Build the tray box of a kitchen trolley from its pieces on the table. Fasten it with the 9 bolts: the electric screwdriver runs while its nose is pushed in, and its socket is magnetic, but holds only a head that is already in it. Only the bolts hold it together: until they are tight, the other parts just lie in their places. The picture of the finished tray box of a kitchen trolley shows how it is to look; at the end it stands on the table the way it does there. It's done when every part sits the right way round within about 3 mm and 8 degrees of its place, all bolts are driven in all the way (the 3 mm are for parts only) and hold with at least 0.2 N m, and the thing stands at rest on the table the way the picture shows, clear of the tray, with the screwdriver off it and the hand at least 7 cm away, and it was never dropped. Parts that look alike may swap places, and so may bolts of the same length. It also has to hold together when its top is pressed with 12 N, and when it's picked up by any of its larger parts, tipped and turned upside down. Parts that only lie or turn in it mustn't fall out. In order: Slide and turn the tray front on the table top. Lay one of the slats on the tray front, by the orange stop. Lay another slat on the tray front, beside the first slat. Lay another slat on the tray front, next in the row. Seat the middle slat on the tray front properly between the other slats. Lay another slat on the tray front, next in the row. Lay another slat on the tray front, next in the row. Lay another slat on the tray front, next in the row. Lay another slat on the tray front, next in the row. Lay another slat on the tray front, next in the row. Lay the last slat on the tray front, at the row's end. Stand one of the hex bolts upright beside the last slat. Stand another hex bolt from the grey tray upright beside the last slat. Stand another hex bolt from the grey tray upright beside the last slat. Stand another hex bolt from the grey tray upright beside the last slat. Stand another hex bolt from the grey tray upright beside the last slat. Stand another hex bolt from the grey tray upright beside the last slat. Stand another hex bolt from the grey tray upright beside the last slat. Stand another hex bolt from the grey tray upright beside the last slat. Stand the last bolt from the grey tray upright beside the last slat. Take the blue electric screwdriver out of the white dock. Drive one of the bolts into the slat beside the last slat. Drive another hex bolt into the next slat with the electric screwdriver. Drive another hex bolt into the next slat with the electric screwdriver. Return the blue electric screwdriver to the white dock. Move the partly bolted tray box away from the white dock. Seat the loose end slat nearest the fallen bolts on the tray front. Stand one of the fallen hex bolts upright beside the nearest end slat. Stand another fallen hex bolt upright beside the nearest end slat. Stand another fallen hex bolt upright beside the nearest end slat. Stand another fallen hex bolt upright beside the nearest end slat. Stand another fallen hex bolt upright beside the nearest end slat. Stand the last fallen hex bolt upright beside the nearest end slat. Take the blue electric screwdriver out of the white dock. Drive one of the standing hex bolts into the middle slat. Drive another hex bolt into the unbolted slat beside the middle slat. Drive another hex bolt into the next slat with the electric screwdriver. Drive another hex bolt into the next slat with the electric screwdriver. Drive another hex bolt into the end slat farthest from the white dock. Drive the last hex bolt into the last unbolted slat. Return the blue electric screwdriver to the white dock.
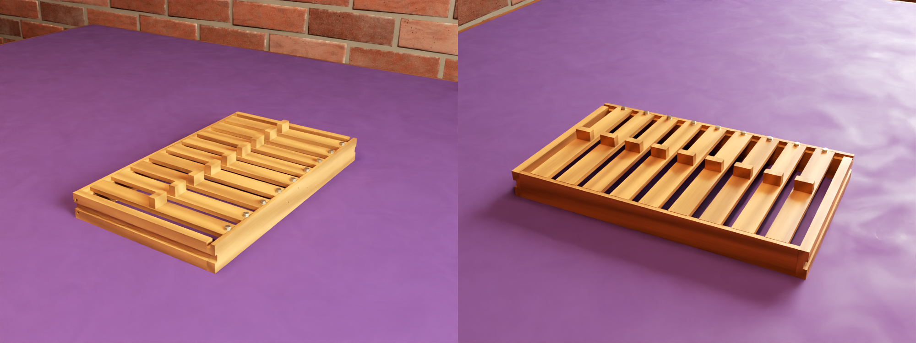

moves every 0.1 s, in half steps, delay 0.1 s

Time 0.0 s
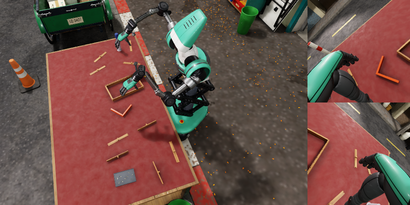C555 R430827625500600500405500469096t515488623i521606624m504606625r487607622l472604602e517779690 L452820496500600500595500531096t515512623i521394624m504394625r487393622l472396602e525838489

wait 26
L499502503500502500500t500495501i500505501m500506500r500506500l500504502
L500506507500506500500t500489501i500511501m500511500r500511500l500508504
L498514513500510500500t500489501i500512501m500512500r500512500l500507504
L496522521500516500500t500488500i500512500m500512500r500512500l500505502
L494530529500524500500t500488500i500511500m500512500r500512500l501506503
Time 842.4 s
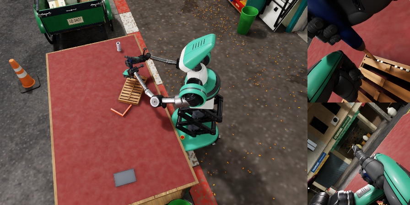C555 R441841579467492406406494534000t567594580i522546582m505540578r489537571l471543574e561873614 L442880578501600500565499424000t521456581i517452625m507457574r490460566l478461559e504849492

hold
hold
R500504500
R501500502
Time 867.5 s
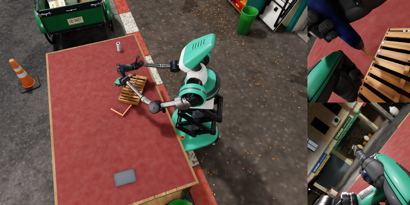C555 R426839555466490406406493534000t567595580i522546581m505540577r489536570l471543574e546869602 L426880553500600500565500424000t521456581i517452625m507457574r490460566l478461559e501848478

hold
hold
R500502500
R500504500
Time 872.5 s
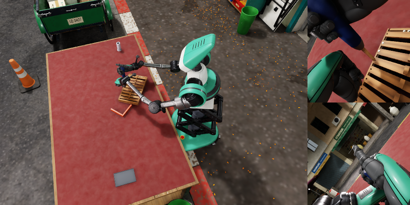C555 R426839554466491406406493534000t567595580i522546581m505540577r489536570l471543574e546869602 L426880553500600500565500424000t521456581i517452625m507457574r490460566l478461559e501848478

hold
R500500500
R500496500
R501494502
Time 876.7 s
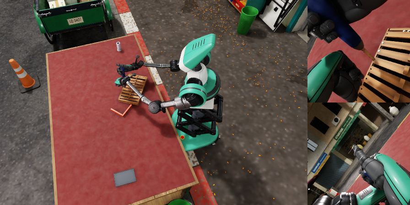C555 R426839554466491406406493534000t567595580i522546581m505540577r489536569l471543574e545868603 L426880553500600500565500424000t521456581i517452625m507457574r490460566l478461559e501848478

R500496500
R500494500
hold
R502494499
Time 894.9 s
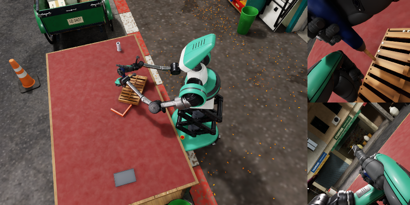C555 R426841554466492406406492534000t567594580i522546581m505539577r489535568l471543574e546871597 L426880553500600500565500424000t521456581i517452625m507457574r490460566l478461559e501848478

hold
R500508500
R500510500
hold
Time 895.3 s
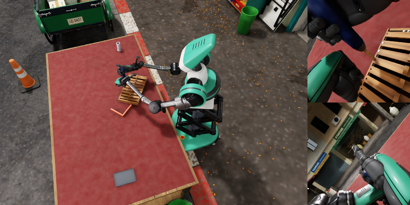C555 R426841554466492406406492534000t567594580i522546581m505539577r489535568l471543574e546871597 L426880553500600500565500424000t521456581i517452625m507457574r490460566l478461559e501848478

hold
hold
hold
hold
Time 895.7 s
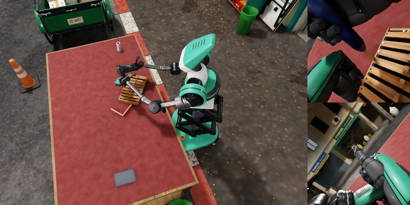C555 R426841554466492406406492534000t567594580i522546581m505539577r489535568l471543574e546871597 L426880553500600500565500424000t521456581i517452625m507457574r490460566l478461559e501848478

hold
R500510500
Ri500499496m500501494r500501496
Rl500499499
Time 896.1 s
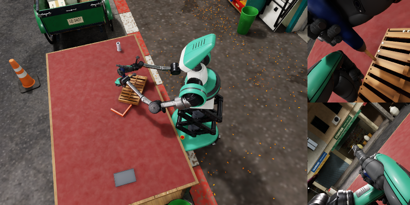C555 R426841554467492406406492534000t567594580i522545581m505539576r489535568l471543574e546871597 L426880553500600500565500424000t521456581i517452625m507457574r490460566l478461559e501848478

hold
hold
Rl500500498
hold
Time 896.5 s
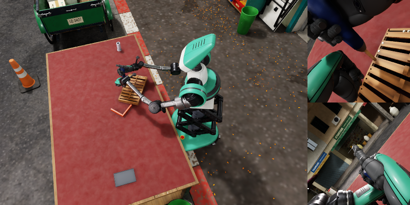C555 R426841554466492406406492534000t567594580i522545580m505539576r489534567l472542574e546871597 L426880553500600500565500424000t521456581i517452625m507457574r490460566l478461559e501848478

hold
hold
hold
hold
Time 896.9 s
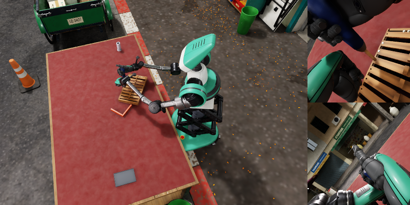C555 R426841554466492406406492534000t567594580i522545580m505539576r489534567l472542573e546871596 L426880553500600500565500424000t521456581i517452625m507457574r490460566l478461559e501848478

hold
hold
Re504512459
hold
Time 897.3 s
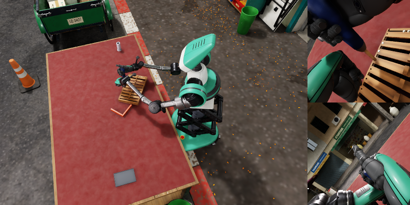C555 R426841554466492406406492534000t567594580i522545580m505539576r489534567l472542573e546871596 L426880553500600500565500424000t521456581i517452625m507457574r490460566l478461559e501848478

hold
Rr500501496e502502503
R499506503 L500500500
R498504504e503498512
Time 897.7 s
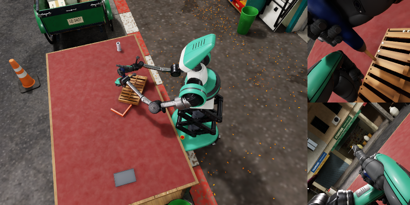C555 R426841554466492406406492534000t567594580i522545580m505539576r489534567l472542573e546872592 L426880553500600500565500424000t521456581i517452625m507457574r490460566l478461559e501848478

R496502505e500496516 L500500500
R494498513494500497500e498494517
R488498523488500495500e496492516
R481498534481500490500e492488518
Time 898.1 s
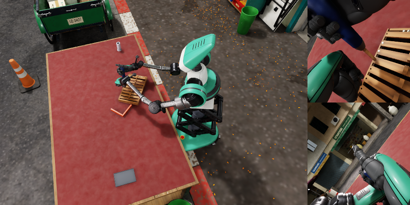C555 R424840556466488407406496535000t567594580i522545580m505538576r489534567l472542573e545871597 L426879553500600500565500424000t521456581i517452625m507457574r490460566l478461559e501848477

R477500544473500485500r500501496e490484522
R473502550469500483500e488480528
R472506551469500483500e488478528
R475506545472500484500
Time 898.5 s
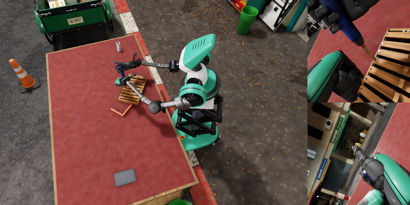C555 R420839565464475410407512534000t567594580i522545580m505538576r489534567l472542573e543867601 L426879553500600500565500424000t521456581i517452625m507457574r490460566l478461559e501848477

R481502534476500486500
R488494523483502491500
R494484513
R502476508
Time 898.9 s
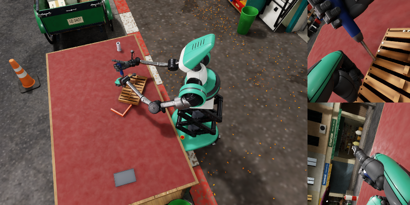C555 R416839572461466415408525531000t567594580i522545580m505538576r488534567l472542573e541865603 L426880553500600500565500424000t521456581i517452625m507457574r490460566l478461559e501848477

R515474505503500501500 L503498501
R532476507510500506500 L506498506
R548480511520500511500 L512500514
R566484518527500515500 L525500527
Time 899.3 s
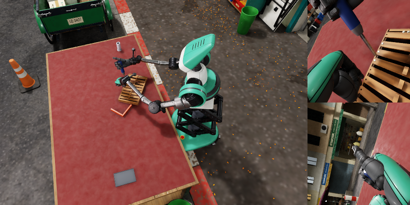C555 R420835573462469413408521533000t567594580i522545580m505538576r488534567l472542573e542865607 L427879554500600500565500424000t521456581i517452625m507457574r490460566l478461559e501848478

R578486519529500518500 L538500545
R582488517532498519500 L549500562
R578492515531498517500 L556500574
R564496514524498514500 L554500570
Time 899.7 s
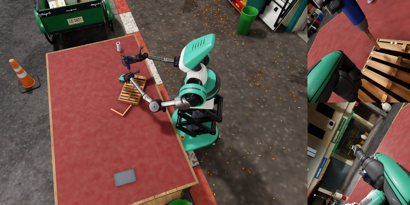C555 R436833577465484408407502535000t567594580i522545580m505538576r488534567l472542573e554868616 L435880565500600500565500424000t521456581i517452625m507457574r490460566l478461559e502850481

R547500510518498511500 L548500560
R528502505 L533500541
R513504502 L521500525
L510500510
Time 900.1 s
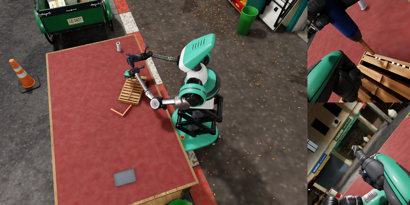C555 R445834579466491406407493535000t567594580i522545580m505538576r488534567l472542573e563870621 L444880576500600500565500424000t521456581i517452625m507457574r490460566l478461559e504851488

L505500504
hold
L500498500
hold
R500500500503500501500
hold
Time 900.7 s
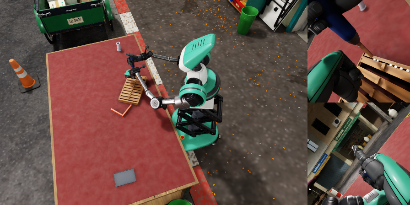C555 R445834579466491406406492535000t567594580i522545580m505538576r488534567l472542573e563870620 L445880577500600500565500424000t521456581i517452625m507457574r490460566l478461559e505851489

R502498499
hold
hold
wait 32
R499506498
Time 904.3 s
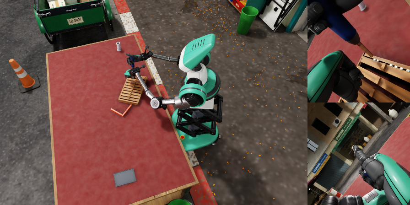C555 R445834579466491406406492534000t567594580i522545580m505538576r488534567l472542573e563871620 L445880577500600500565500424000t521456581i517452625m507457574r490460566l478461559e505851489

R497516499
R497522499
R499520498
R501512497
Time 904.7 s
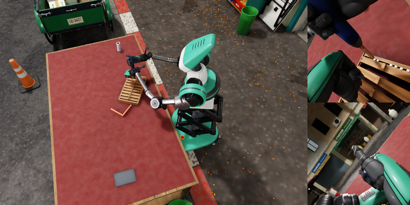C555 R444838579466491406406492534000t567594580i522545580m505538576r488534566l472542573e564872619 L445880577500600500565500424000t521456581i517452625m507457574r490460566l478461559e505851489

R501506497
R500504500
R500504500
R502504499
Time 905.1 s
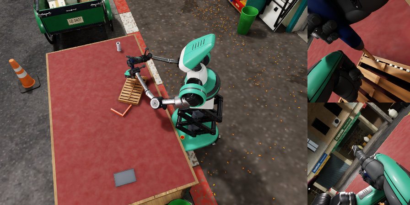C555 R444840579466491406406492535000t567594580i522545580m505538576r488534566l472542573e564873617 L445880577500600500565500424000t521456581i517452625m507457574r490460566l478461559e505851489

R501504497
hold
R500504500
hold
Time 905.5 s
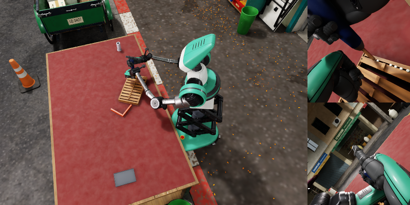C555 R444840578466492406406492534000t567594580i522545580m505538576r488534566l472542573e564873617 L445880577500600500565500424000t521456581i517452625m507457574r490460566l478461559e505851489

R500504500
hold
hold
hold
R500504500
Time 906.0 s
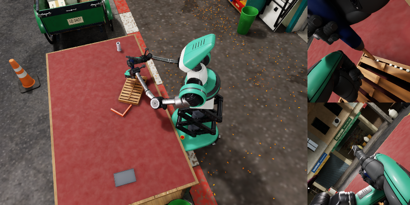C555 R444840578466492406406492534000t567594580i522545580m505538576r488534566l472542573e564873617 L445880577500600500565500424000t521456581i517452625m507457574r490460566l478461559e505851489

R500506500
R500508500
R500510500
hold
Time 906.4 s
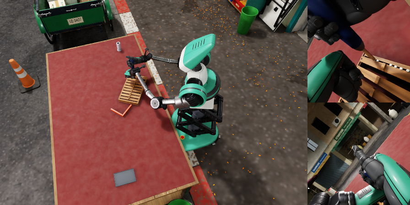C555 R444840578466492406407491534000t567594580i522545580m505538576r488534566l472542573e564873617 L445880577500600500565500424000t521456581i517452625m507457574r490460566l478461559e505851489

hold
hold
hold
hold
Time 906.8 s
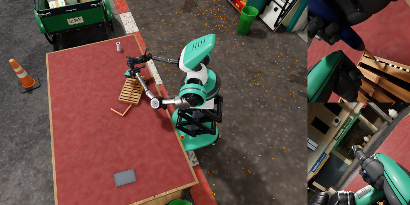C555 R444841578466492406406491534000t567594580i522545580m505538576r488534566l472542573e564873617 L445880577500600500565500424000t521456581i517452625m507457574r490460566l478461559e505851489

hold
hold
R500504500
hold
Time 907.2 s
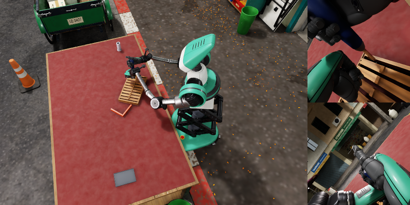C555 R444841578466492406406491534000t567594580i522545580m505538576r488534566l472542573e564873617 L445880577500600500565500424000t521456581i517452625m507457574r490460566l478461559e505851489

R500502500
R499500503
R500498504
R502496503
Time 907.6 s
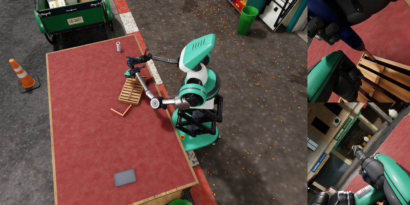C555 R444841578466492406406491534000t567594580i522545580m505538576r488534566l472542573e564873617 L445880577500600500565500424000t521456581i517452625m507457574r490460566l478461559e505851489

R501492502
R501488502
R502484499
R502484499
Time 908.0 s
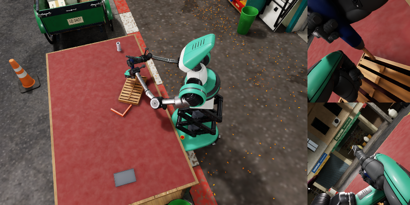C555 R444839579466491406406492534000t567594580i522545580m505538576r488534566l472542573e564873618 L445880577500600500565500424000t521456581i517452625m507457574r490460566l478461559e505851489

R502482499500500500500
R500482500
R500482500
R502482499
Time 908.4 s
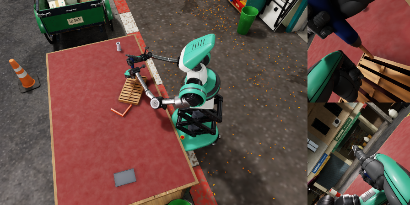C555 R444836579466491406406492535000t567594580i522545580m505538576r488534566l472542573e563872619 L445880577500600500565500424000t521456581i517452625m507457574r490460566l478461559e505851489

R502482499
R502484499
R502488499
hold
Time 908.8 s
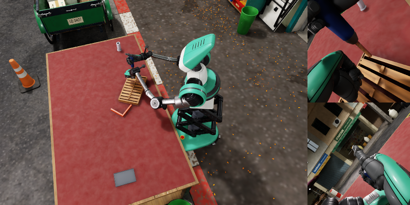C555 R445833579466491406406492534000t567594580i522545580m505538576r488534566l472542573e563870620 L445880577500600500565500424000t521456581i517452625m507457574r490460566l478461559e505851489

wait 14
R499498498 L501498497
R494498490 L494498490
R487496477 L483500475
R476496458 L469500454
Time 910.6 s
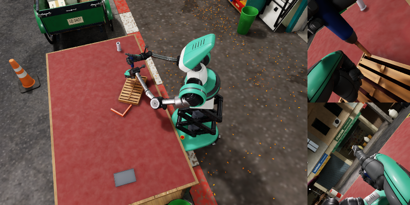C555 R444833578466491406406492534000t567594580i522545580m505538576r488534566l472542573e562870620 L444880576500600500565500424000t521456581i517452625m507457574r490460566l478461559e505851489

R463496440 L457498433
R455494429r500501496 L450498421e489492453
R452494424 L447498415
R452496421 L446498418
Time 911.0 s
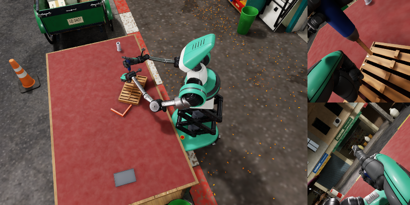C555 R435832564467490406406492534000t567594580i522545580m505538576r488534566l472542573e551868612 L434880561500600500565500424000t521456581i517452625m507457574r490460566l478461559e502850478

R453500423503502501500 L452500424
R460502435 L464500442
R470504453 L476500463
R483506475 L490498483
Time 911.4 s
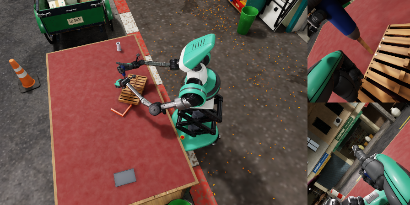C555 R427832550467491406406491534000t567594580i522545580m505538576r488534566l472542573e544866605 L426880548500600501565500424000t521456581i517452625m507457574r490460566l478461559e502849474

R492508491
R498504497
R499500498
hold
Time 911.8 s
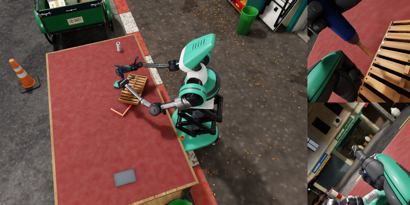C555 R424834547466491406407491535000t567594580i522545580m505538576r488534566l472542573e542866602 L424880545500600500565500424000t521456581i517452625m507457574r490460566l478461559e501849473

hold
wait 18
R503500501
R504504500
R506510499
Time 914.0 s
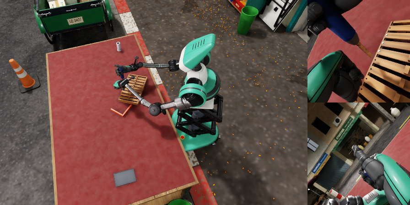C555 R424834547466491406407491535000t567594580i522545580m505538576r488534566l472542573e542866602 L424880545500600500565500424000t521456581i517452625m507457574r490460566l478461559e501849473

R508512498
R506512499e506504506
R502510499e502498511
R500506500
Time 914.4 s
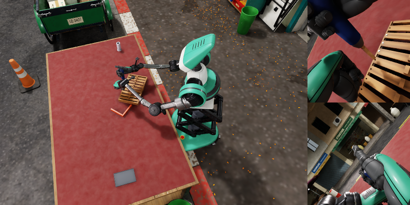C555 R425837546466491406407491535000t567594580i522545580m505538576r488534566l472542573e543867602 L424880545500600500565500424000t521456581i517452625m507457574r490460566l478461559e501849473

R502502499
R502500499
hold
hold
hold
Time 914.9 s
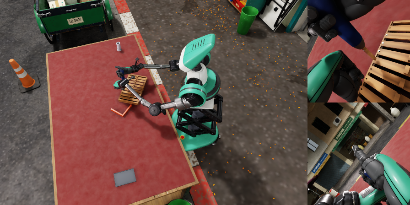C555 R425838546466491406407491535000t567594580i522545580m505538576r488534566l472542573e543867603 L424880545500600500565500424000t521456581i517452625m507457574r490460566l478461559e501849473

hold
hold
R502500499
hold
R500500500
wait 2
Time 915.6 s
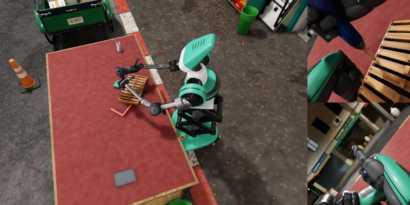C555 R425838546466491406407491535000t567594580i522545580m505538576r488534566l472542573e543867603 L424880545500600500565500424000t521456581i517452625m507457574r490460566l478461559e501849473

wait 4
R502500499
R502502499
hold
hold
hold
